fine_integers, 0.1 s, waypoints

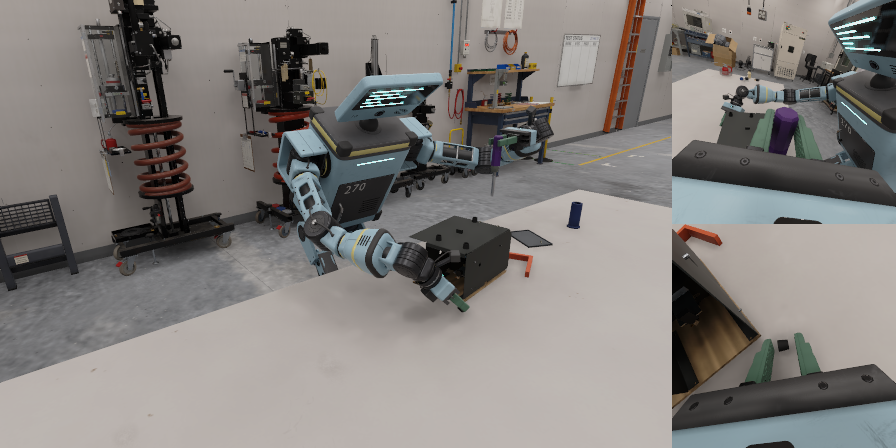R 712 -137 29, 24 67 -71, 94 -33 0, 30. L 493 251 386, -9 -99 -8, -100 9 0, 27. Base. Camera 1352 -924 624, -79 50 -35, 54 84 -4
71220,-13729,2918,-20865,-14746,-8640,2988,49311,25076,38616,12025,-13107,11040,2731,0,0,0

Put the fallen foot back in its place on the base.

71187,-13460,2251,-20702,-14883,-8637,2988,49304,24988,38748,12010,-13169,11002,46,-4,14,4
